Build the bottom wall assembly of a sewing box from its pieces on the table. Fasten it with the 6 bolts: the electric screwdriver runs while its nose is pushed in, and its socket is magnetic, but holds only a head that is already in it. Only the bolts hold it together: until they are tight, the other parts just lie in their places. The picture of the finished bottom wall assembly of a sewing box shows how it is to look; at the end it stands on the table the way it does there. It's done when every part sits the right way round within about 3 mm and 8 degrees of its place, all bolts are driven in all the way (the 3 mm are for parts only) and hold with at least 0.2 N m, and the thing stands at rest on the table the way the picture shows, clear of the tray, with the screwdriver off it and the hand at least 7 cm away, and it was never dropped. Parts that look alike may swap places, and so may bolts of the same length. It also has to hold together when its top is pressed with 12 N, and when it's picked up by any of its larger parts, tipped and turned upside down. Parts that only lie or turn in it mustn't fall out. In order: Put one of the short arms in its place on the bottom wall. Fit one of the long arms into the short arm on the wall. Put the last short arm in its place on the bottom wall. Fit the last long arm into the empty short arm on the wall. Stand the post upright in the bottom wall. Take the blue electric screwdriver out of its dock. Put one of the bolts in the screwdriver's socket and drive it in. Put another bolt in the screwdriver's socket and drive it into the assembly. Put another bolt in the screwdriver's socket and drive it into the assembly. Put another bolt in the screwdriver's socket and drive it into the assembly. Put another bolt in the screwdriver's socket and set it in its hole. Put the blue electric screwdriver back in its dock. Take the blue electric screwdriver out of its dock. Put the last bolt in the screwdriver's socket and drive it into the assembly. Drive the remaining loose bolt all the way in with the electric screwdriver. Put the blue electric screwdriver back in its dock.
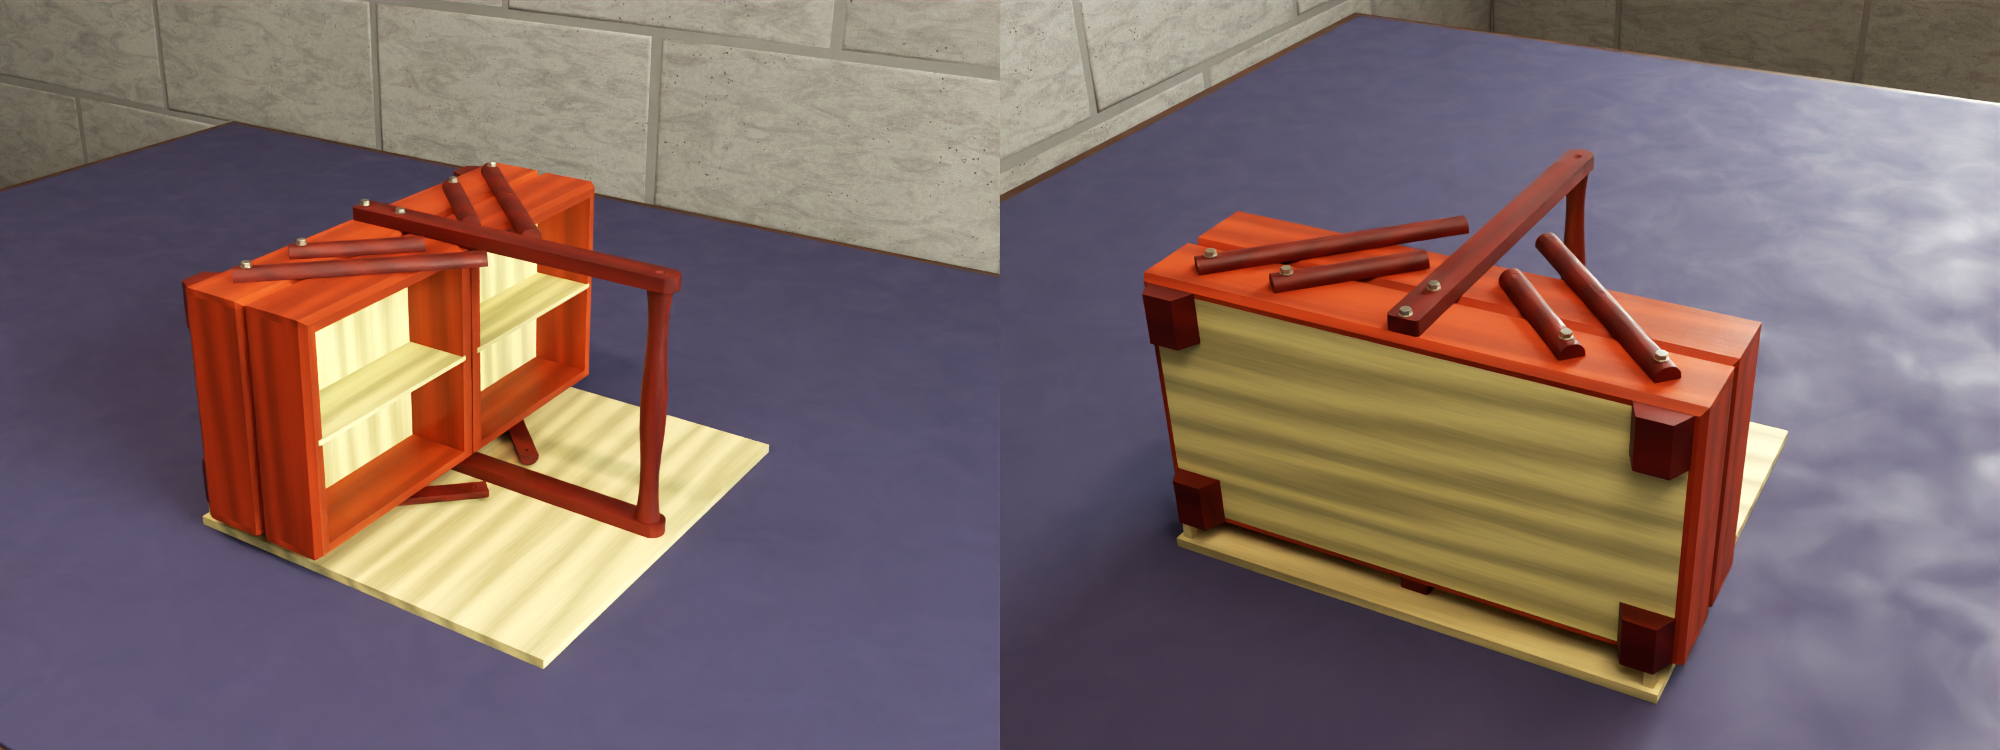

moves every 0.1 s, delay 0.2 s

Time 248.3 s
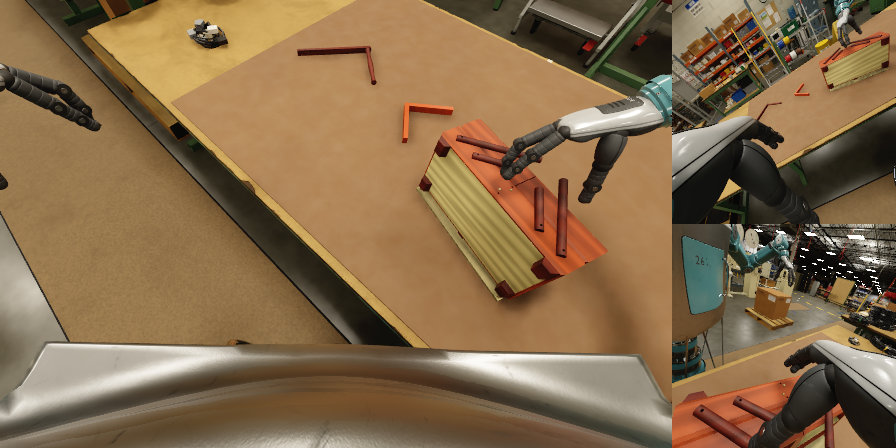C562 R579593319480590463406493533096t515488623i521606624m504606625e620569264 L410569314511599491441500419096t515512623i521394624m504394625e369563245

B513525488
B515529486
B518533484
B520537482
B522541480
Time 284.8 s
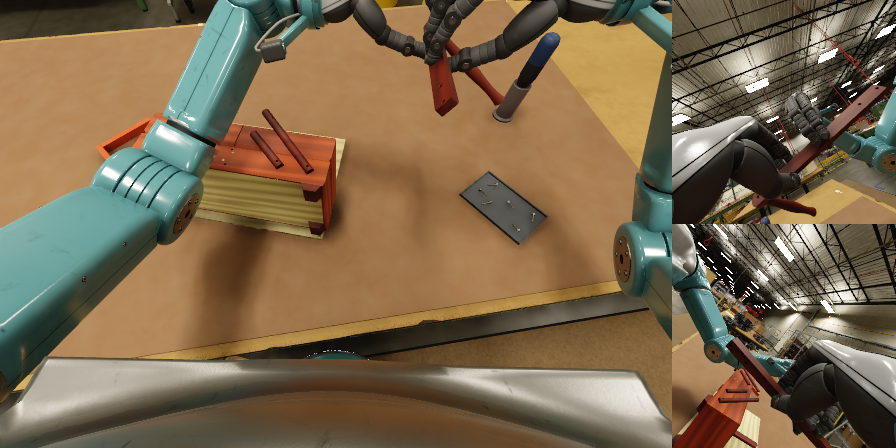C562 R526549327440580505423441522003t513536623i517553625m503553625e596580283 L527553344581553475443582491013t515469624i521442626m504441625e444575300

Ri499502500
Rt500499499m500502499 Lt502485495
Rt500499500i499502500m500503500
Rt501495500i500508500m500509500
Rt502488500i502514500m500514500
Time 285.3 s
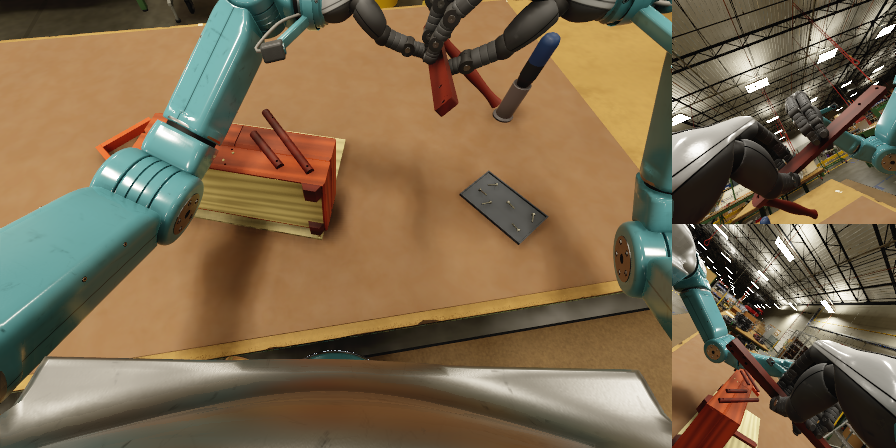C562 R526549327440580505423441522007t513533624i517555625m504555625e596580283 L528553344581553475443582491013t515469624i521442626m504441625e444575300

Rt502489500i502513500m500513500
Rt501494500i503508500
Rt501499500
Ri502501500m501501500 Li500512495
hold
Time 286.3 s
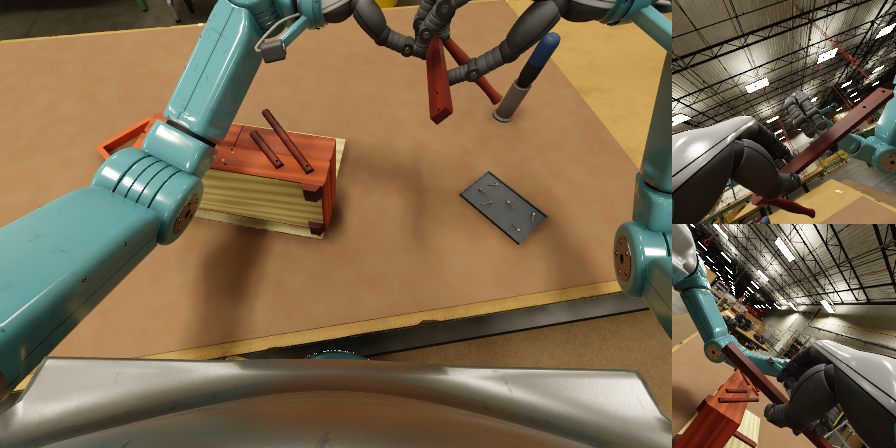C562 R526549327440580505423441522034t515522624i521571625m504571625e596580283 L528553344581553475443582491013t515470624i521443625m504441625e444575300

hold
hold
hold
Lm500503499
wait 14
R501499500
R507493500
R514486499
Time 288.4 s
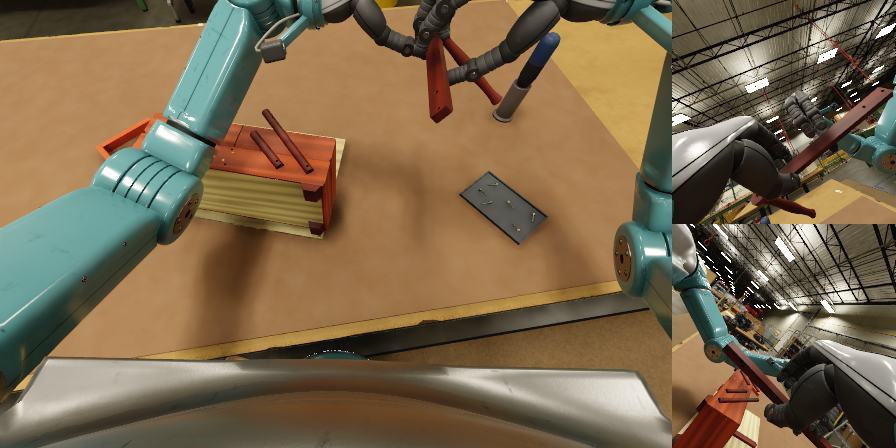C562 R526549327440580505423441522034t515522624i521571625m504571625e596580283 L528553344581553475443582491013t515469624i521443625m504441625e444575300

R520480498 L499500500500501500500
R524477497499501499500 L498500500501501501500
R528481495498503497500 L494501502503501504500i499513496
R532486492496506495500 L490502504504502508500i499513495
R537492489495509493500 L486502506506503512500
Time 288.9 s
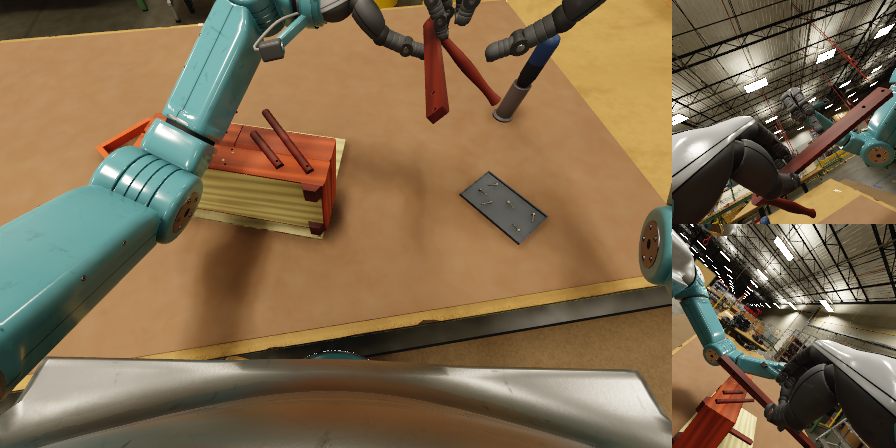C562 R535540327441581505422442523034t515522624i521571625m504571625e600574284 L527553344580555475442581493013t515469624i521443625m504441625e443574300

R542496487493511492500 L482503508508503515500t503484496
R544499486492512491500 L479503508509504516500t503485496
R543499485492512490500 L478504508509504516500t503484495
R541502485493512490500 L476504509509503516500
R539507486493512491500 L473506511508503516500
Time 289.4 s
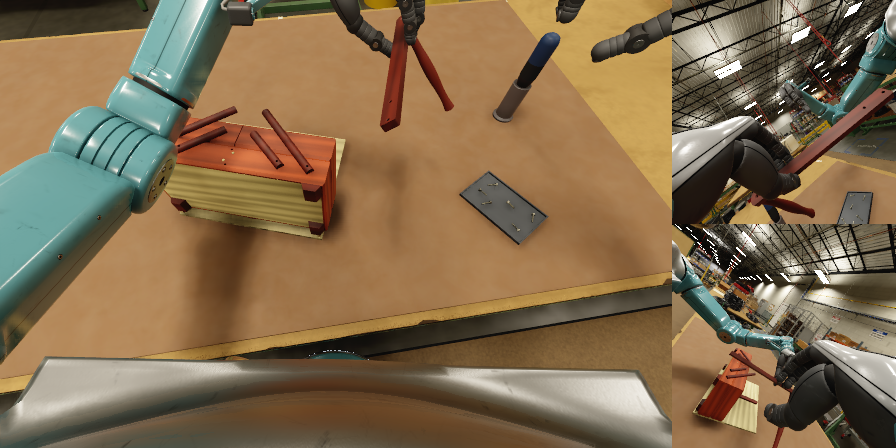C562 R557537320454588505421456543034t515522624i521571625m504571625e613566276 L517555347563575479425565506013t515470624i520443626m504441625e439565305

R534514487493511491500 L468508513507503515500
R529520488493511491500e512500476 L463510515506502514500t503484496
R525526489493511491500e510504473 L458511517505501514500
R523530490493510492500e511502466 L455512518504500514500
R522533490493509492500 L455512519504500513500t503484495
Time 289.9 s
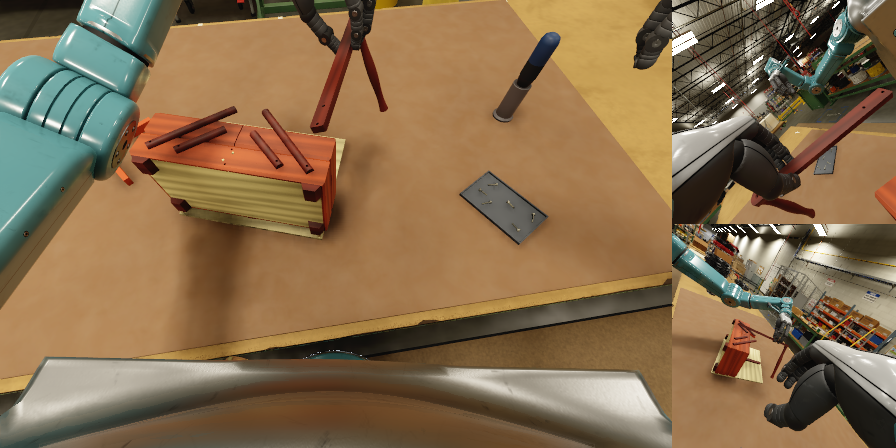C562 R576544313469595502427475564034t515522624i521571625m504571625e624562262 L500560354540591488411542517013t515470624i520443626m504441625e433554309

R521533490494510492500 L454513519504500513500
R521534490494510492500e503508472 L453514519504500513500
R520532491494510492500 L455514517504500513500
R516525492495507493500 L465515510503500512500m500502499
R511517495496505495500 L475517504503500510500
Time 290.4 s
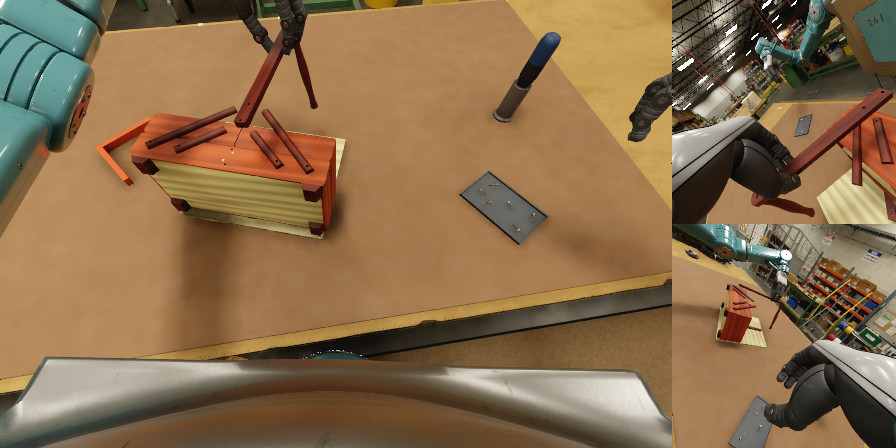C562 R588562308483598495438493578034t515522624i521571625m504571625e627566246 L475567364518598494404519519013t515470624i520443626m504441625e427545310

R506510498498503497500e501499491 L485521497502500507500
R502505499 L493523492502500506500
L497522489502500504500e483518493
L499518491501500503500
L499511494
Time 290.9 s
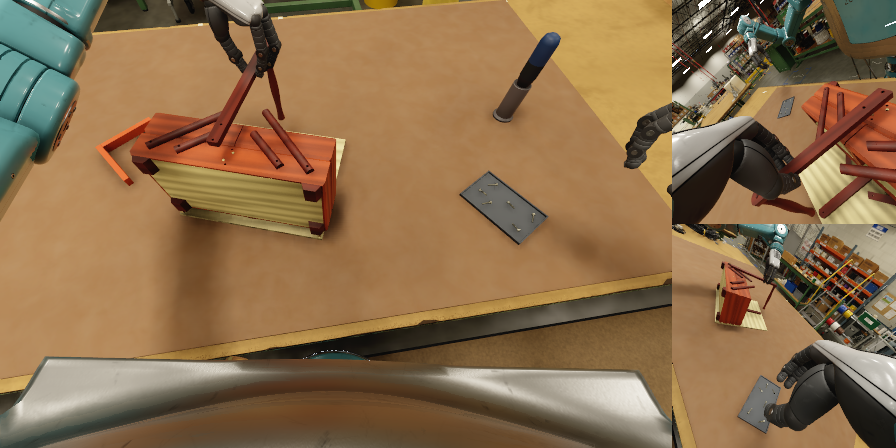C562 R592568306488599492443500582034t515522624i521571625m504571625e627569240 L465578364503600499402503520013t515470624i520443626m504441625e422547308

hold
hold
hold
hold
hold
hold
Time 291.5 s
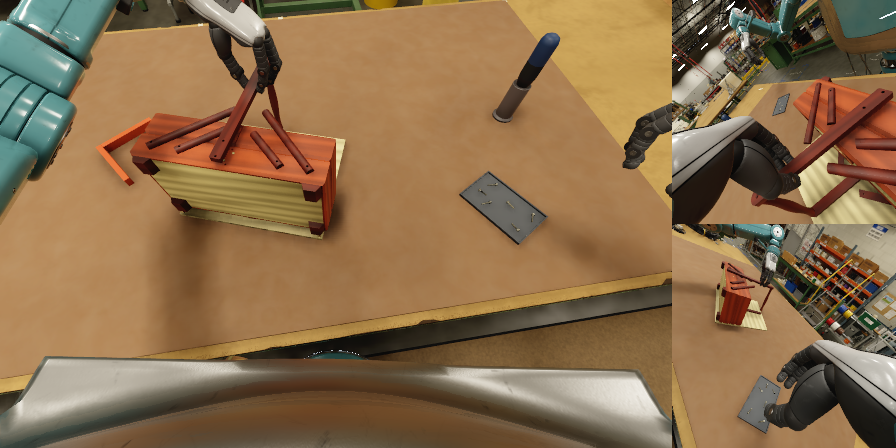C562 R592569306488599492443500582034t515522624i521571625m504571625e626569240 L464582362501600499402501520013t515470624i520443626m504441625e418552307

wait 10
Lm500502500
hold
hold
hold
hold
hold
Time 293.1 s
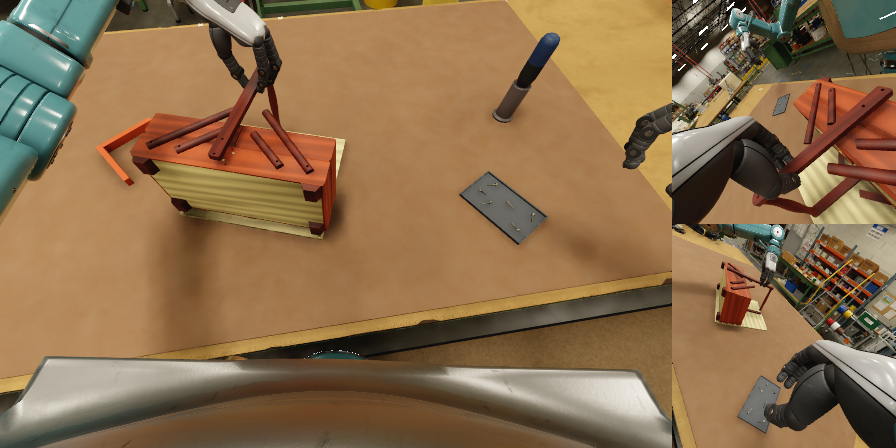C562 R592569306488599492443500582034t515522624i521571625m504571625e627569240 L464582362501600499402501520013t515470624i520443626m504441626e418552307

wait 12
L501501501500499500500
L502505502498497500500
L502508503497497499500
L501508502498498499500
L501505501
L500502500
hold
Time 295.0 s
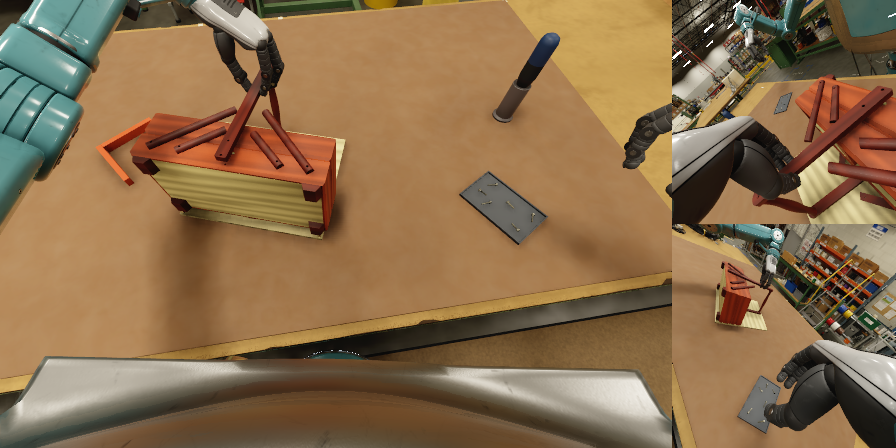C562 R592569306488599492443500582034t515522624i521571625m504571625e626569240 L465585363502600496401503516013t515470624i520443626m504441626e420552307

hold
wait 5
Lt502485496
L500500500
L500501500
hold
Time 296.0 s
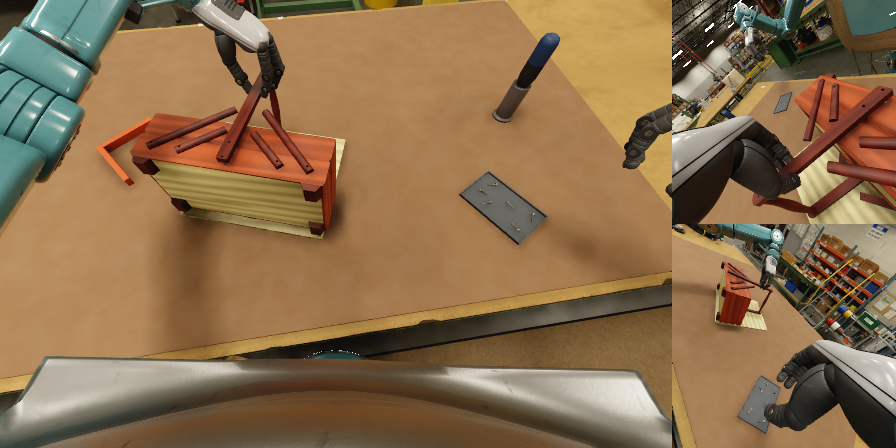C562 R592569306488599492443500582034t515522624i521571625m504571625e626569240 L465585363502600496401503516013t514470624i520443626m504441626e420553307

L500502500
hold
L500502500i500513495
hold
hold
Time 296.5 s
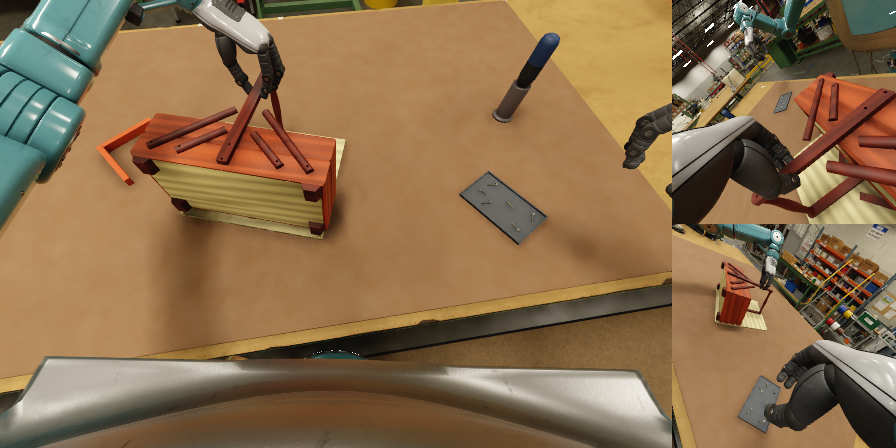C562 R592569306488599492443500582034t515522624i521571625m504571625e626569240 L465586363502600496401503516013t514470624i522443626m504441626e420553307

hold
hold
hold
Lm501503499
Le506508500
Lt503484496
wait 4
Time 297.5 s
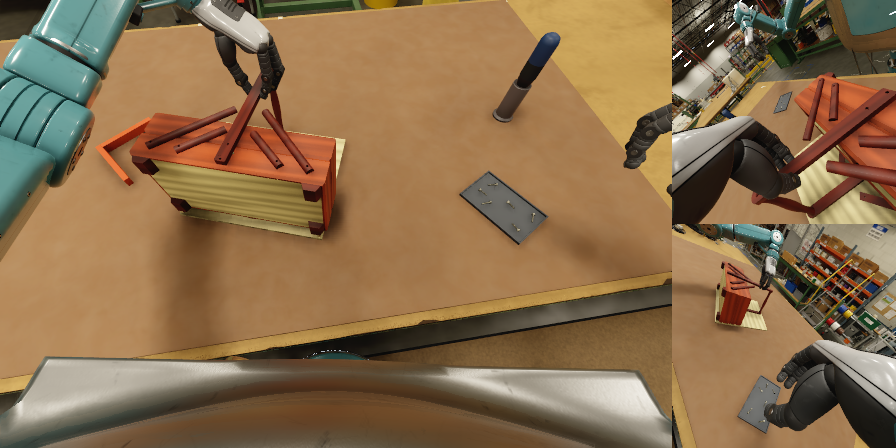C562 R592568306488599492443500582034t515522624i521571625m504571625e627569240 L465586363502600496401503516013t515470625i522443626m504441626e421555307

hold
hold
Lt503485495
hold
hold
hold
Lt504484496
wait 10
L500501500500499500500
hold
L500501500500499500500
hold
L501501500500499500500t504485495
hold
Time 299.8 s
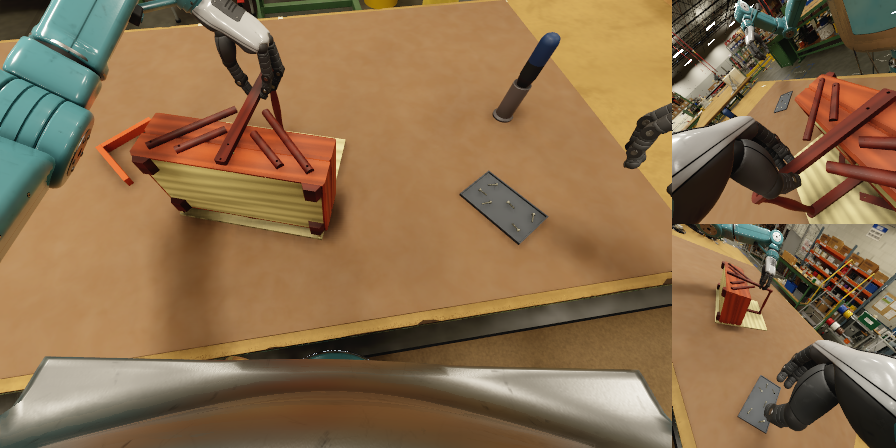C562 R592568306488599492443500582034t515522624i521571625m504571625e627569240 L465586363502600496401503515013t515470625i522443626m504441626e421555306

hold
L501501500500499500500
hold
L500501500500499500500
hold
L500500500500499500500
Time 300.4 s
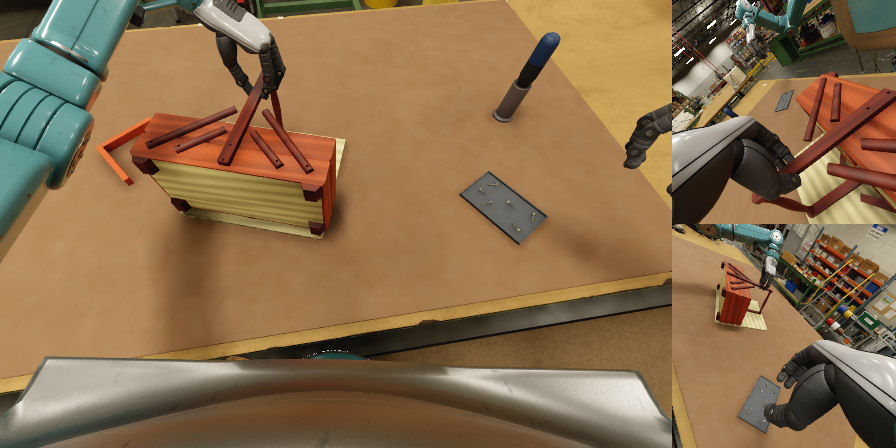C562 R592568306488599492443500582034t515522624i521571625m504571625e627569240 L465586363502600497401503514013t516470624i522443625m504441626e421555306

L501501500
hold
L501501500500499500500
L500501500500500500500
hold
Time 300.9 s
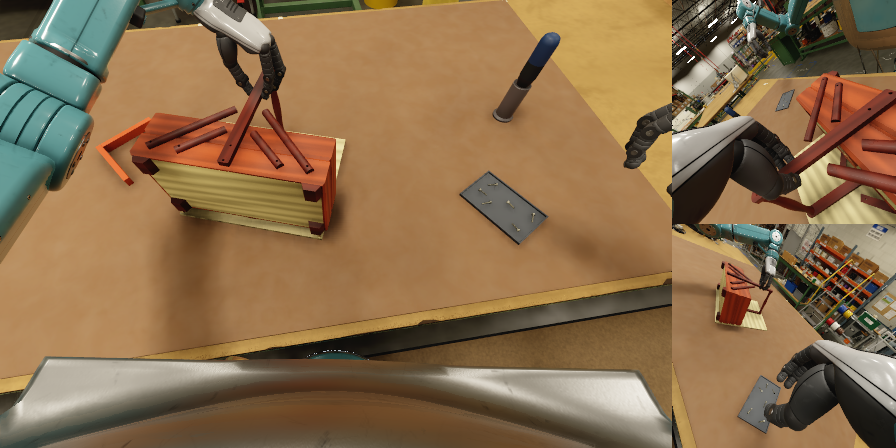C562 R592568306488599492443500582034t515522624i521571625m504571625e627569240 L465586363502600497401503512013t516470624i522443625m504441626e420556306

L499501500500501500500
L499501500500502500500
hold
hold
hold
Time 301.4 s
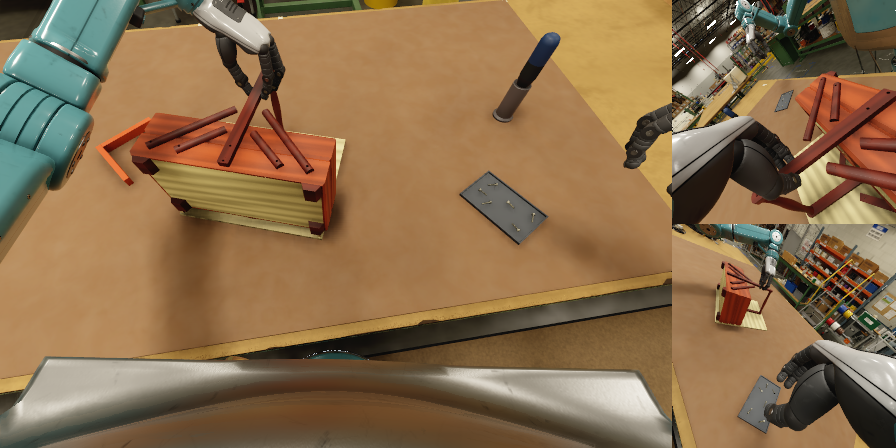C562 R592568306488599492443500582034t515522624i521571625m504571625e627569240 L465586363502600497401503514013t516470624i522443625m504441626e421555306

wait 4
Le513511500
hold
R501500500
hold
hold
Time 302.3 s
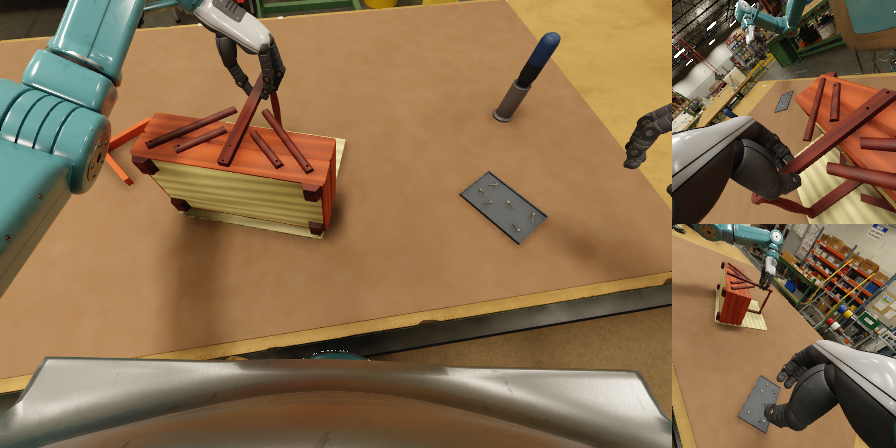C562 R592568306488599492443500582034t515522624i521571625m504571625e626569240 L465586363502600497401503514013t516470624i522443625m504441626e424558306

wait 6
Lm500503498
hold
Lt503485496
hold
hold
hold
hold
Lm500502499
hold
hold
hold
hold
hold
Lt503488497i499510496
Lt501496499i499503499m500501500
Lt500501500i500499500m500499500
Lt500501500i500499500m500498500
Lt500502500i500498500m500498500
Lt500502500i500498500m500497500
Lt500504500i500494500m500495500
Lt500502500i500493500m500495500
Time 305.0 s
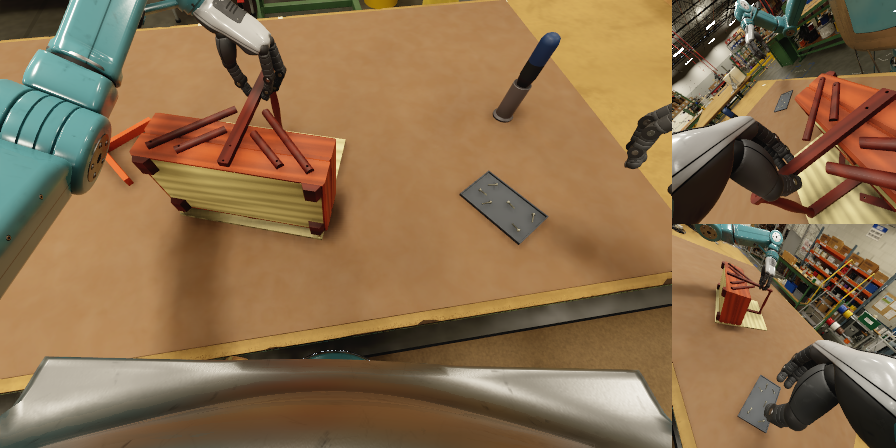C562 R592568306488599492443500582034t515522624i521571625m504571625e627569240 L465586363502600497401502514017t515472625i522441626m504439625e424558306

Lt500499500
hold
Lt500500499i500497500m500498500
Lt500501500m500498500
hold
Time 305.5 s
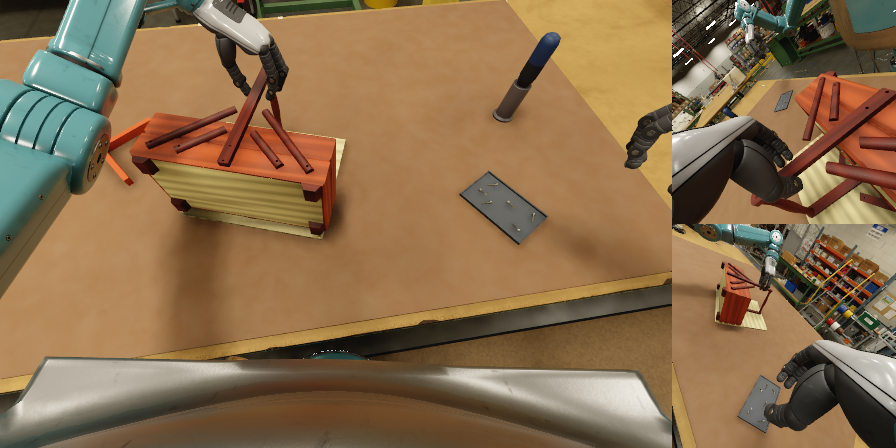C562 R592568306488599492443500582034t515522624i521571625m504571625e627569240 L465586363502600497401503514025t515474625i522434626m504434625e424558306

hold
L500499500t500502500i499498500m500498500
L500498500
L500495500t500502500m500498500
L500491500t500504500i500497500m500496500
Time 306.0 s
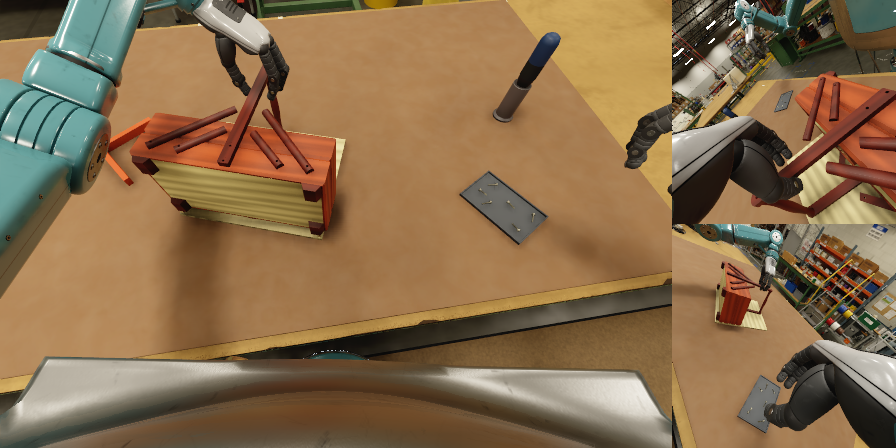C562 R592568306488599492443500582034t515522624i521571625m504571625e627569240 L465586363502600497401503514030t515476624i521431626m504431625e424558306

L500487499t500502500i500498500m500498500
L502483497t500503500i500497500m500497500
L504481493t500502500m500498500
L510480487e494499499
L514482481e488499497
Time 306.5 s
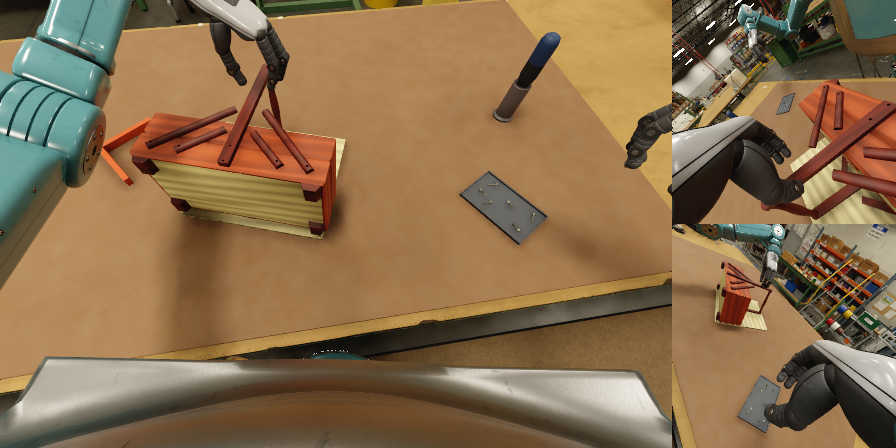C562 R592568306488599492443500582034t515522624i521571625m504571625e627569240 L465579362502600497401502514037t515479624i521427626m504427625e424556307

L518486476e487502496
L520490473
L519495474
L515497479
L510499486
